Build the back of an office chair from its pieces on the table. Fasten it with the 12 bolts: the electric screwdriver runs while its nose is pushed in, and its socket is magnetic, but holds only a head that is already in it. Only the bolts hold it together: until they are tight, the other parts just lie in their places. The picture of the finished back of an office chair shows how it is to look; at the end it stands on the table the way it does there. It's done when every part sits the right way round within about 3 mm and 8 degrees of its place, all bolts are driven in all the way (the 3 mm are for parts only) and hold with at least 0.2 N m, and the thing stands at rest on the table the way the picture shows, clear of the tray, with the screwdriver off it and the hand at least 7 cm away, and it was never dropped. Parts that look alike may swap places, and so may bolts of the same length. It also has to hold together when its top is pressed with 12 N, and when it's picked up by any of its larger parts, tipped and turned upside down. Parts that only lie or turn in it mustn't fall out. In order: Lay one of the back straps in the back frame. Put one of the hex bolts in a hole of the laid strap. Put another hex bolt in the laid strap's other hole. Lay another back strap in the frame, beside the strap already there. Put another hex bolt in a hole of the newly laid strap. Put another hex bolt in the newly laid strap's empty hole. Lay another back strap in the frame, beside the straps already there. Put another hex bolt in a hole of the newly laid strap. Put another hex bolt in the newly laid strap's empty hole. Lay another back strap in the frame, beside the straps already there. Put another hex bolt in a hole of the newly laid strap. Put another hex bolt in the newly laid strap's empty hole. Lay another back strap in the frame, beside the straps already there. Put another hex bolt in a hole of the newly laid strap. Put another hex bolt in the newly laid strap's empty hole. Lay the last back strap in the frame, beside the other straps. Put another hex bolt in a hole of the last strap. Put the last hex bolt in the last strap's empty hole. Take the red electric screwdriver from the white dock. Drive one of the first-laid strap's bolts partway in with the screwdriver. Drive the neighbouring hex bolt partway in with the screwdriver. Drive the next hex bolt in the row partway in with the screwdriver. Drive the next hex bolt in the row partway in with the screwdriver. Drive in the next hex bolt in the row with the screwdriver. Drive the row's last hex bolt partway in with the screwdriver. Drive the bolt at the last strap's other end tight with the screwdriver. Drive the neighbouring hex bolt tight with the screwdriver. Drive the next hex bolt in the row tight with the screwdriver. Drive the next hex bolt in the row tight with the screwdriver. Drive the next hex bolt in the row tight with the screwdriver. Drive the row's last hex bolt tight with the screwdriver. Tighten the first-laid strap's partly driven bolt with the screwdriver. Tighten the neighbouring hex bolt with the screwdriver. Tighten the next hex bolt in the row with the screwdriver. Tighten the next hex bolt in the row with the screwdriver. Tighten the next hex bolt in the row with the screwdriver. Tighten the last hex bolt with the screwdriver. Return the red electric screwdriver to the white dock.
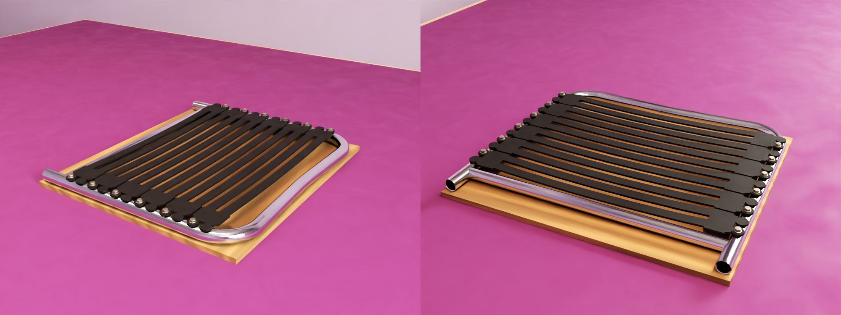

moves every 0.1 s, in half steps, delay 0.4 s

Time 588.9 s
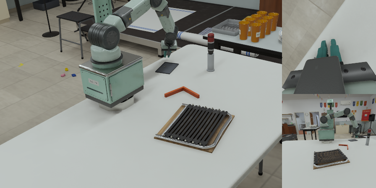C528 R527743830484584552599510513012e507628760

R485494449508444499500
R488492444508444501500
R490490440508444501500
R493488438508444503500
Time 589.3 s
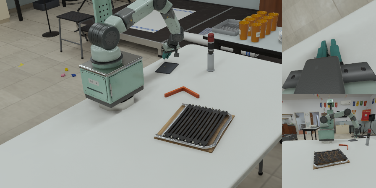C528 R524743821463581545581505558012e512632756

R496494441505452505500e509510493
R497502449503462505500
R497508465502474502500
R499512480502486500500
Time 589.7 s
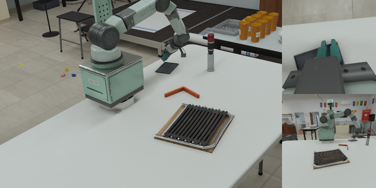C528 R522741809446578531552501586012e516633751

R499512492500494500500
R498510498
R498506500
R500502500500500500500
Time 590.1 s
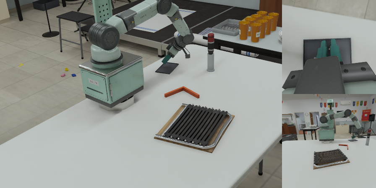C528 R521742801440577521534500594012e517635751

hold
hold
hold
hold
